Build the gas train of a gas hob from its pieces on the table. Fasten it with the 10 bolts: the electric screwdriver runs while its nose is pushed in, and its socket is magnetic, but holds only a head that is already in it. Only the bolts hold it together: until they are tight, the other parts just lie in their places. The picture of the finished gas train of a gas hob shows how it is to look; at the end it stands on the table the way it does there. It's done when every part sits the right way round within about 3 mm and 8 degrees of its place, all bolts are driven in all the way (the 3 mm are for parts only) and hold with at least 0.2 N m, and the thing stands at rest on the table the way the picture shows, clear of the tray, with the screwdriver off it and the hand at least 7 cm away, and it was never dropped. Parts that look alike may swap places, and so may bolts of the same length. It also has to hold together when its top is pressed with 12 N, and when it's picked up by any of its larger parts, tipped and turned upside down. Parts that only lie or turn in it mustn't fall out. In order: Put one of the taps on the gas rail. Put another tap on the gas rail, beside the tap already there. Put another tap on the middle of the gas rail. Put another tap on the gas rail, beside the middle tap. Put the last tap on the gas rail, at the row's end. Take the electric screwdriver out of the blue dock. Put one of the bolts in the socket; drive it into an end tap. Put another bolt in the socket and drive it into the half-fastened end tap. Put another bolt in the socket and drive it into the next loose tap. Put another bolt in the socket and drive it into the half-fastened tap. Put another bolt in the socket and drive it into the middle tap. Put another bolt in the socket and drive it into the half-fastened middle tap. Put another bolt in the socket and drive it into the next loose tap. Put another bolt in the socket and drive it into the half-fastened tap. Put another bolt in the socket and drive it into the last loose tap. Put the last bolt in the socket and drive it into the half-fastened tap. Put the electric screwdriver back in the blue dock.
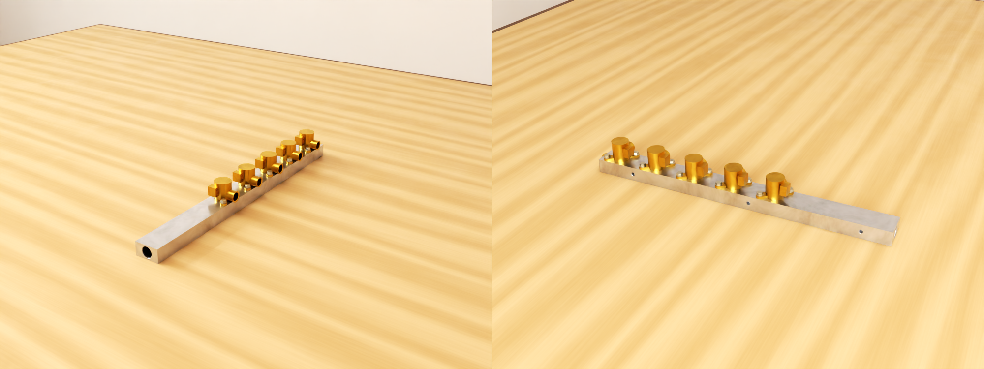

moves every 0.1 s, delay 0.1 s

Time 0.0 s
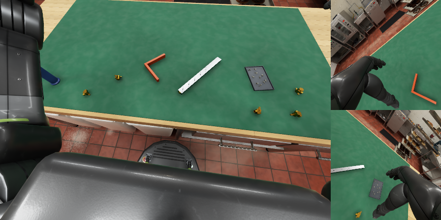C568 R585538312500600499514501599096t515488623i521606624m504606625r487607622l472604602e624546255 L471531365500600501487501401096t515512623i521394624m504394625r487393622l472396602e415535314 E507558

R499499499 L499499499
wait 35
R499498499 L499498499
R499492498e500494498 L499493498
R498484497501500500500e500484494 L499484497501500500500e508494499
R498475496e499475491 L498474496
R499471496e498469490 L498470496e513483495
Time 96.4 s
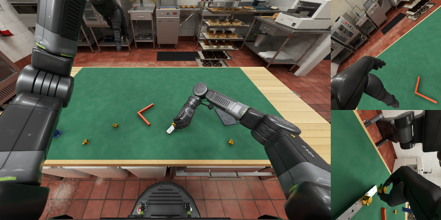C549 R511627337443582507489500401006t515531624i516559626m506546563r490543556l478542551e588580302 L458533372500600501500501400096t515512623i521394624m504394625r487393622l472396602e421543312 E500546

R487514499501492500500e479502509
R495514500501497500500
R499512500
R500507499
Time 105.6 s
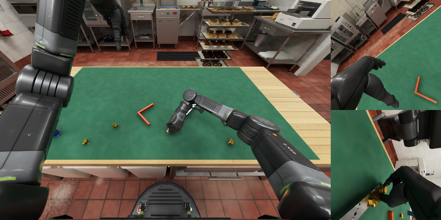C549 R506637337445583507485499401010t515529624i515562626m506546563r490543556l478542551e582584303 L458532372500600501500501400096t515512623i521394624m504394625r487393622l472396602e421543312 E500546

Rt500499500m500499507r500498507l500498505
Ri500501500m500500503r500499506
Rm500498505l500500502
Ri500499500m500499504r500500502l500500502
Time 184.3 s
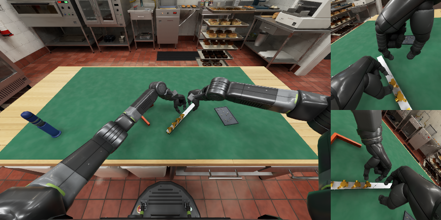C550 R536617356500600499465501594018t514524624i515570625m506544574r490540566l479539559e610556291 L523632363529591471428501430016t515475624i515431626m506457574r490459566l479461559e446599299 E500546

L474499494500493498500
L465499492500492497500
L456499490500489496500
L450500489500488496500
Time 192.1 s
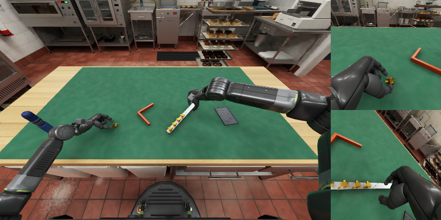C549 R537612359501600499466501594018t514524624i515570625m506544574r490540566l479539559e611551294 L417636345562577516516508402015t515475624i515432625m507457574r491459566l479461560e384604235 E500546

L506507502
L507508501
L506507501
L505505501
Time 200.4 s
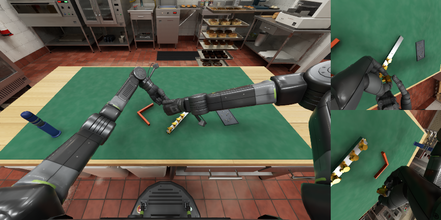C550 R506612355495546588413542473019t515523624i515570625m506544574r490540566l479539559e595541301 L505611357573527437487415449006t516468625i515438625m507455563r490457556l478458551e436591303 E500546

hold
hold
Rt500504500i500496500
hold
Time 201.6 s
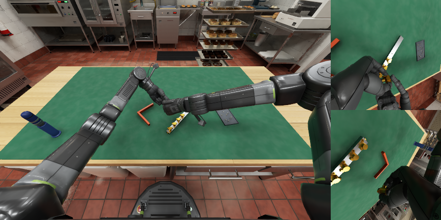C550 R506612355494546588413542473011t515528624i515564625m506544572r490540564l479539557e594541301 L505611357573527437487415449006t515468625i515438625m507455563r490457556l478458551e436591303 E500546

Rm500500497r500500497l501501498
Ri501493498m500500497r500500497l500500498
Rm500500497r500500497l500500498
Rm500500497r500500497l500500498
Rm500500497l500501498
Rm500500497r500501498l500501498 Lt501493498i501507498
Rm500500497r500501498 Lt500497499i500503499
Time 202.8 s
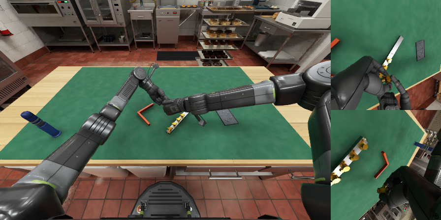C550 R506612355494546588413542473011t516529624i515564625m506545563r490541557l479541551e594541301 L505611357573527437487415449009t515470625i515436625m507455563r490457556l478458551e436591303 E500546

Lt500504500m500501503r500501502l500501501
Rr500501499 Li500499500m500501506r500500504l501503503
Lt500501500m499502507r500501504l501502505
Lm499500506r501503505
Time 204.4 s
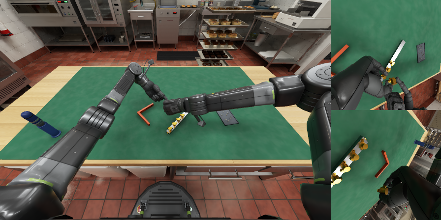C550 R507613356498548588411539477011t516529624i515564625m506545563r490543556l479542551e596544301 L497608364573526437487415449014t515474625i515433625m506457574r490460566l478461559e437583306 E500546

R517511509491523510500e506519498 L495497502
R520514511490527512500
R522514512489528512500
R523515512488529512500
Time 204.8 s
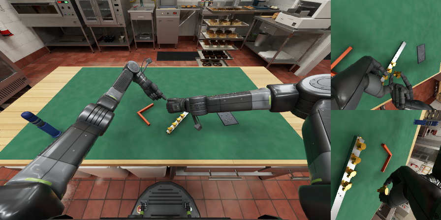C550 R515619360518560578403525503011t516529624i515564625m506545563r490543556l479542551e598553300 L496608366573527437487415449014t515474625i515433625m506457574r490460566l478461559e437582307 E500546

R523514512489529512500
R523516511489530513500
R522515510489528512500
R521516511489526511500t500507498e499511500
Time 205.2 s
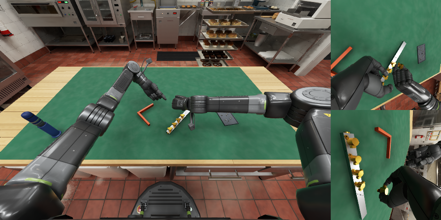C550 R525627364534576556409512539011t516529624i515564625m506545563r490543556l479542551e599561299 L496608366573527437487415449014t515474625i515433625m506457574r490460566l478461559e437582307 E500546

R517517510492521509500
R512519507494516506500
R507518504496510504500
R503517501498505502500
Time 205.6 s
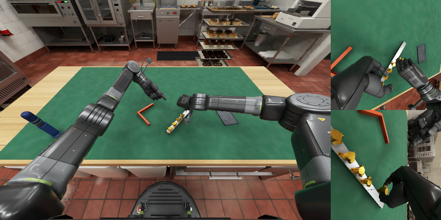C550 R532630364537585538421508560011t516529624i515564625m506545563r490543556l479542551e599560297 L496604363573527437487415449014t515474625i515433625m506457574r490460566l478461559e437579304 E500546

R501513500
R500509499
R499503499
hold
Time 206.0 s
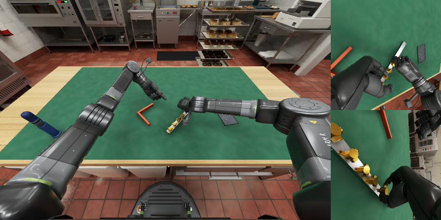C550 R533636365537586534423507564011t516529624i515564625m506545563r490543556l479542551e598564296 L496604363573527437487415449014t515474625i515433625m506457574r490460566l478461559e437579304 E500546

hold
R500499499
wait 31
R500499500500498500500t499507498
R500501501500494500500
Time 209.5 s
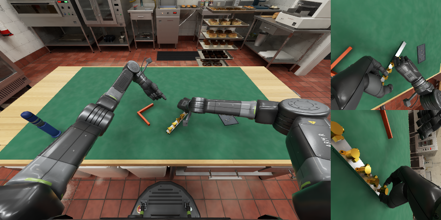C550 R533636365537586535423507564011t516529624i515564625m506545563r490543556l479542551e598564296 L496604363573527437487415449014t515474625i515433625m506457574r490460566l478461559e437579304 E500546

R500503501499492500500
R500503500499494500500t500507499
R500502500
R500502499
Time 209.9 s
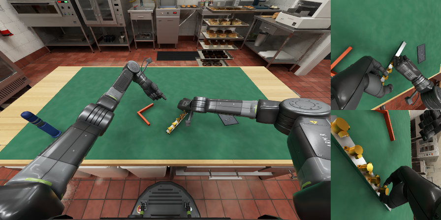C550 R532641368534587537418508557011t515528624i515564625m506545563r490543556l479542551e598567299 L496608365573527437487415449014t515474625i515433625m506457574r490460566l478461559e437582307 E500546

R499502499t501508498
R499502499
R499502499
R499503499
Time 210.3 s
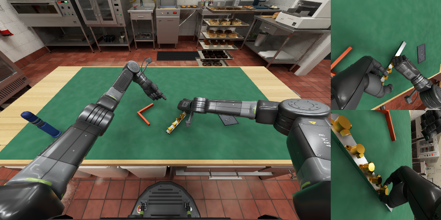C550 R532643368534587537418508557011t515529624i515564625m506545563r490543556l479542551e598568299 L496608365573527437487415449014t515474625i515433625m506457574r490460566l478461559e437582307 E500546

R500503499
R500499499
hold
hold
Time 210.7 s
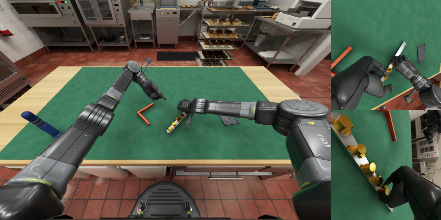C550 R532643368534587537418508557011t515529624i515563625m506545563r490543556l479542551e598568299 L496608366573527437487415449014t515474625i515433625m506457574r490460566l478461559e437582307 E500546

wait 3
Rt501506499i501494499
Rt500502500i500498500
Rt500499500i500501500
Rt500499500
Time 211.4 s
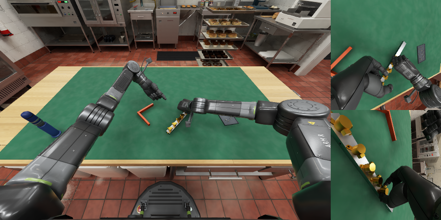C550 R532643368534587537418508557012t515528624i515564625m506545563r490543556l479542551e598568299 L496608365573527437487415449014t515474625i515433625m506457574r490460566l478461559e437582307 E500546

Rt500498500i500502500
Rt500498500i500502500
Rt500497500i500503500
Rt500498500
R499498499i500502500m500499504r500498502l500499501
Rt500499500i500502500m500498507r500498506l501498505
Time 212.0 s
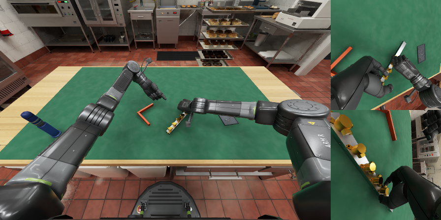C550 R533640365534587537418508557017t515524624i515568625m506545563r490543556l479542551e598565296 L496604363573527437487415449014t515474625i515433625m506457574r490460566l478461559e437579304 E500546

Rm500498507r500499505l500498504
Rr500499503l501498504
Rm500499503r500500505l500499504
R499497499m500500502l500499504
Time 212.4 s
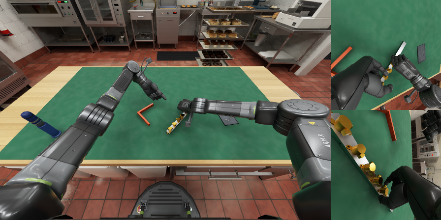C550 R532643368534587537418508557017t515524624i515570625m506542570r490540562l479539556e598568299 L496608365573527437487415449014t515474625i515433625m506457574r490460566l478461559e437582307 E500546

R498495498m500500502l500500503
R497490496m500501502r500500502
R497486495l500500501
R496483494m500501502
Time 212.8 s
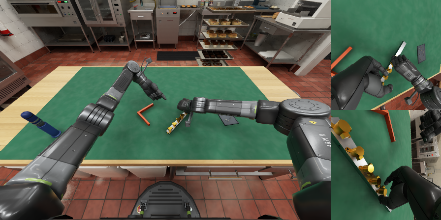C550 R532636364534587537418508557018t515524624i515570625m506543573r490540566l479539559e599563296 L496604363573527437487415449014t515474625i515433625m506457574r490460566l478461559e437579304 E500546

R495482493
R496484494
R497488496
R499493498
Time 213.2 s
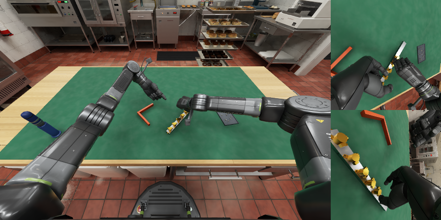C550 R530634365534587537418508557018t515524624i515570625m506543574r490540566l479539560e599564299 L496608365573527437487415449014t515474625i515433625m506457574r490460566l478461559e437582307 E500546

hold
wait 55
Li500499500
Lt500505501i500493502m500500506
Lt500517502i501482502m499494525
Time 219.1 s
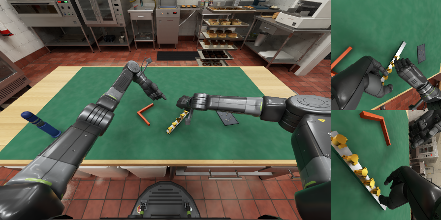C550 R530634365534587537418508557018t515524624i515570625m506543574r490540566l479539560e599564299 L496608365573527437487415449016t515475625i515431626m506457575r490460566l478461559e437582307 E500546

Lt500529500i504471500m497470544
Lt500532497i507473498m499447543
Lt500523497i506480497m501446525
Li505490498m502467506
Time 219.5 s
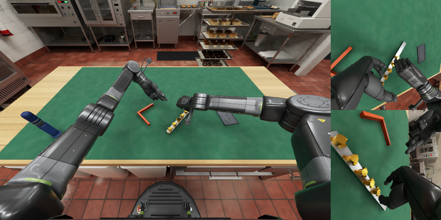C550 R530634365534587537418508557018t515524624i515570625m506543574r490540566l479539560e599564299 L496608365573527437487415449089t515508624i521399626m505409625r490460566l478461559e437582307 E500546

Lm502484500
hold
hold
hold
hold
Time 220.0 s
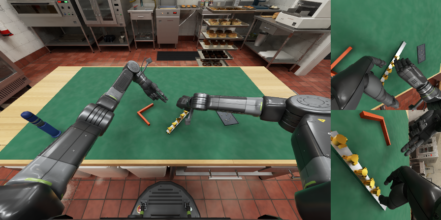C550 R530634365534587537418508557018t515524624i515570625m506543574r490540566l479539560e599564299 L496608365573527437487415449096t515512623i524395625m506394626r490460566l478461559e437582307 E500546

R499498499t500499500i500501500 L498498498t500497501i500503501m500503500
R500494499 L494497497502500500500m500504500
R501489499500501501500t501496500i500503500 L487496496503500501500
R506484499499503502500t501494500i500505500 L476493493506500502500
R513482499497505504500t500497500i500503500 L467491491508500503500
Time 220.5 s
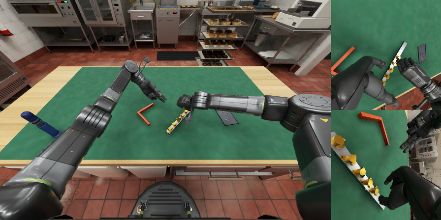C550 R531628362533587536418507557021t515521624i515572625m506543574r490540566l479539560e600560296 L493604362573529438488416446096t515509624i524398626m506397625r490460566l478461559e434580303 E500546

R523482499495509507500t500493500i500507500e517488489 L457489489510500504500
R533483499493513511500t500497500i500502500 L452487487511500505500
R542488500492516513500t500493500i500507500 L449486486512500505500
R548491501491518515500t500498500i500502500 L448486486513501505500
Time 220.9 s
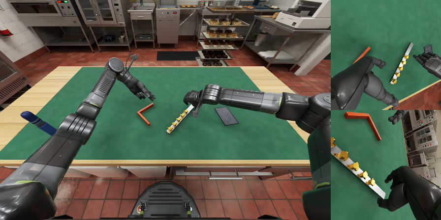C549 R547624364526594523429503570031t515515624i515578625m506543574r490540566l479539560e613558291 L477602360570544444493426433096t515509624i524399626m506397625r490460566l478461559e419589299 E500546

R550494501490519515500t500493500i500507500 L448486486513501504500
R548493500490518515500t500491500i500509500e522496476 L449486486512501504500
R542494499491516513500i500508500 L450486487512500504500
R536494499493514511500 L450486487512500505500
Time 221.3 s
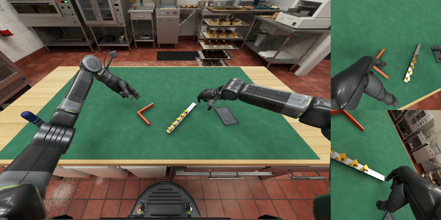C550 R561622364510599505448500585045t515506624i515588625m506543574r490540566l479539560e619557282 L452598355567558453498439421096t515509624i524399626m506397625r490460566l478461559e400590290 E500546

R525496499495510508500 L450486487513500505500
R517497500497507506500 L450486487512501505500
L449486487512501505500
L451488487512501505500t500498501m500502500e471490472
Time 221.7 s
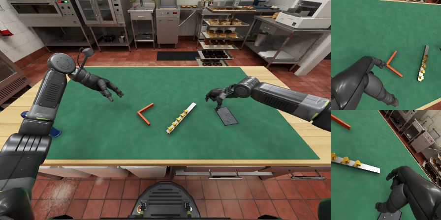C550 R568622364501600500457501590047t515504624i515589625m506543574r490540566l479539560e621558278 L434594351563568463501451413096t515509624i524399626m506397625r490460566l478461559e390588282 E500546

R500499499 L449489487512500506500t500495501
L450489486511501507500t500486503i500504501m500506500r500500498l501500498
L450491486509502508500t501476503i499509502m500510500r500500497
L449493487508502509500t501475502i499510502m500511500r500500497l501500497
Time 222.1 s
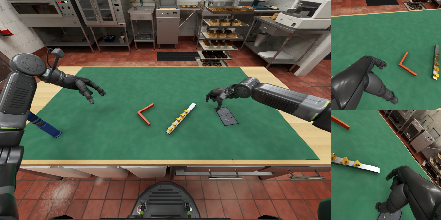C549 R569617367501600500457501590047t515504624i515589625m506543574r490540566l479539560e622553281 L415585350556579474503466406084t515500626i524402627m506402625r490460565l479461558e379580274 E500546

L448494487507502510500t501475499i499510502m500512500r500500497
L449494486506502511500t501484497i500506500r500500497l501500498
L450494485506503512500t501488496i500505499m500507499r500500497l500500498
L452495485506503512500t499514498i501504496m500505500r500500502l499500503
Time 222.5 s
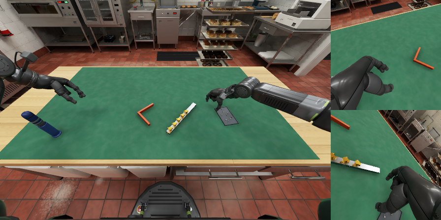C549 R569617367501600500457501590047t515504624i515589625m506543574r490540566l479539560e622553281 L393583345543588481505476403041t516472626i523416629m506415625r490460562l479461556e372574264 E500546

L452497486506502512500t499523500i501497497m500497500l499499504
L451497487506502512500t499517500i501499498m500500501r500500503
L449497488506502512500t500512500i501494500m500495500r500500502l500500502
L450496487506503512500t500503500i500499500m500499500r500500502
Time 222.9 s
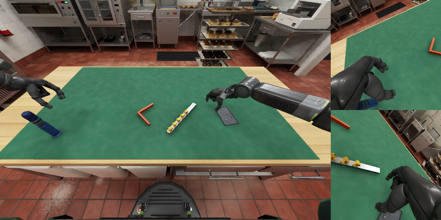C549 R569617367501600500457501590047t515504624i515589625m506543574r490540566l479539560e622553281 L370583340526596488504486401060t515490625i524416626m506416626r490460564l478460559e366567253 E500546

L450497486506503512500t500504500i500496500m500496500l501501500
L450497486506502512500i500499500m500499500
L453498487506502511500m500499500
L457499488506502510500
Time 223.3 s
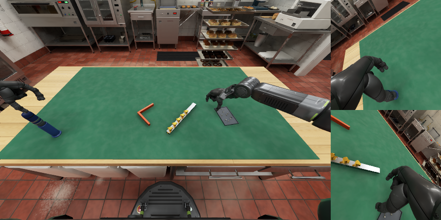C549 R569617367501600500457501590047t515504624i515589625m506543574r490540566l479539560e622553281 L349582335510599496502495400066t515494625i524413626m506413626r490460566l479461559e364562245 E500546

L466502490505502508500
L474504492503501507500
L485505496
L494504498501500502500
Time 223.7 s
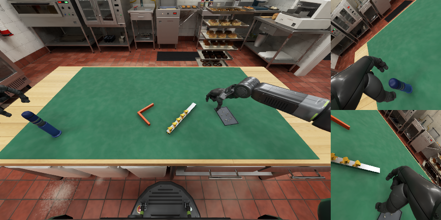C549 R569617367501600500457501590047t515504624i515589625m506543574r490540566l479539560e622553282 L338583332501600500500500400066t515494625i524413626m506413626r490460566l479461559e364563242 E500546

L499502499
hold
hold
hold
hold
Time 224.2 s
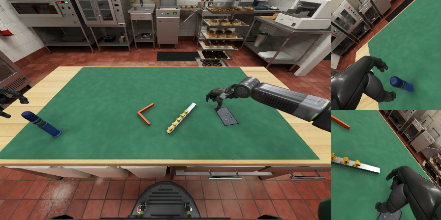C549 R569617367501600500457501590047t515504624i515589625m506543574r490540566l479539560e622553282 L337585332501600501500501400066t515494625i524413626m506413626r490460566l479461559e364564242 E500546

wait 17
L501500500
L501503500
L501508500
L500516500
L500524500
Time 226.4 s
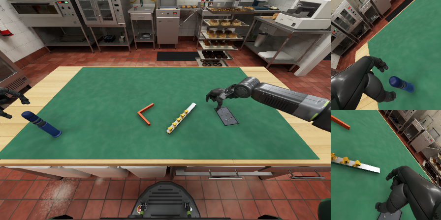C549 R569617367501600500457501590047t515504624i515589625m506543574r490540566l479539560e622553282 L337587332501600501500501400066t515494625i524413626m506413626r490460566l479461559e364567242 E500546

L500532500
L500535500t500498500i500501500m500503500
L500535500500500501500i500499500m500501500
L501532499t500493500i500502500m500504500r500499499l500500499
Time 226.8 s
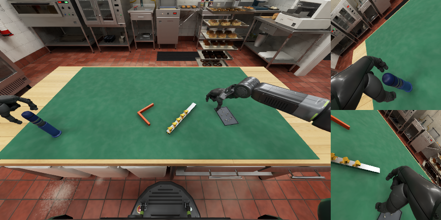C549 R569617367501600500457501590047t515504624i515589625m506543574r490540566l479539560e622553282 L337598332501600501500501400066t515494625i524413626m506413626r490460566l479461559e366572241 E500546

L501526499t500487500i499506500m500506499r500500497l500500497
L502519499t501483498i499509499m500509498
L502512500t501484498i499510499m500509498r500500497l501500497
L503507500t500507500i501499500m500497501r500500502l500500502
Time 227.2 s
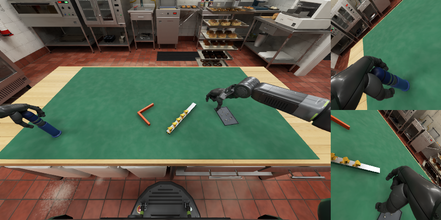C549 R569617367501600500457501590047t515504624i515589625m506543574r490540566l479539560e622553282 L337611332500600501500501400043t516479624i523420625m506422624r490460563l479461557e368579240 E500546

L503503500t499513501r500499503l500500502
Lt499505501i501502500m500501501r500500504l500500503
Lt500501500i500511500m500511500
Lt500499500i500512500m500512500
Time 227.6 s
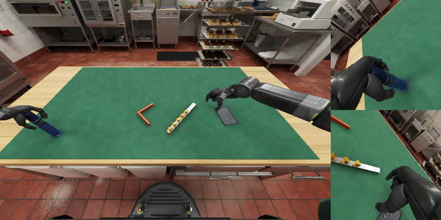C549 R569617367501600500457501590047t515504624i515589625m506543574r490540566l479539560e622553282 L337612332500600501500501400049t515485625i524422625m506421625r490460566l479461559e368580240 E500546

Li500512500m500512500
Lt500496500i500500499m500500499
Lt500490499i499501499m500501499r500500498l500500499
Lt501484498i499503499m500503498r500500497l500500497
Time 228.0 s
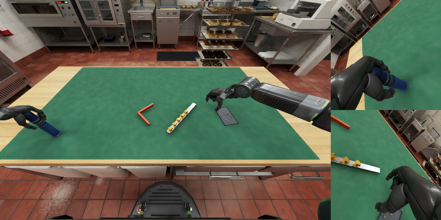C549 R569617368501600500457501590047t515504624i515589625m506543574r490540566l479539560e622553282 L337612332500600501500501400037t515483624i524431625m506431625r490460566l479461559e368580240 E500546

L501499499t501482497i499508499m500507498l501500497
L501499499t501487497r500500497
Lt501486497i499509498m500509498r500500497l501499498
Li499509498l500500498
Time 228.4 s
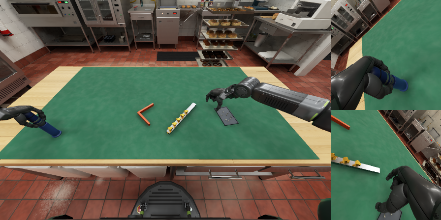C549 R569617367501600500457501590047t515504624i515589625m506543574r490540566l479539560e622553282 L337612332500600501500501400028t515474624i524432625m506432625r491460563l479461556e368580240 E500546

Lr500500497l500500498
Lt501486496l500500498
Lr499500497l500499498
Ll500499498
Lr500499498
Ll500499499
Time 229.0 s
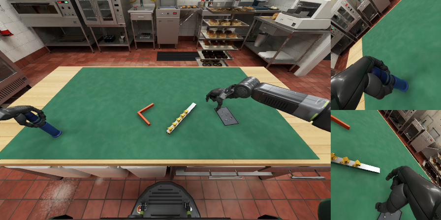C549 R569617367501600500457501590047t515504624i515589625m506543574r490540566l479539560e622553281 L337612332500600501500501400027t515475624i524433625m507432625r490460558l479460552e368580240 E500546

Ll500499499e506513507
Lt501483496i499510498m499510497r500499499
L501497499t502473491i498515495m499515494
L501494499t503470489i498516495m499516494r499499499
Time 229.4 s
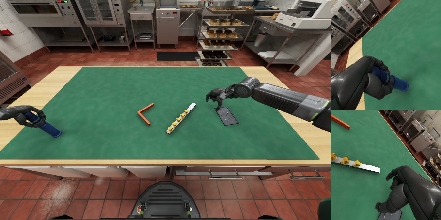C549 R569617367501600500457501590047t515504624i515589625m506543574r490540566l479539560e622553281 L337612332500600501500501400026t515474624i524433625m506433625r490459557l478459551e370583242 E500546

L500488499t503468488i497518494m499517493r499498499
L500480498
L500471499
L500466499500500500500
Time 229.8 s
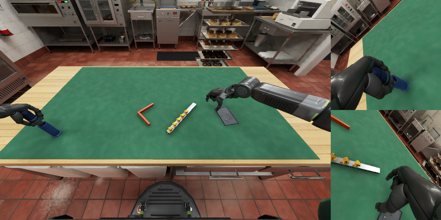C549 R570617367501600500457501590047t515504624i515589625m506543574r490540566l479539560e623553281 L337606332500600501501501400025t515474624i524434625m505434625r490457556l478459551e369580242 E500546

L500463500
L501462500
L502461500
L502461500
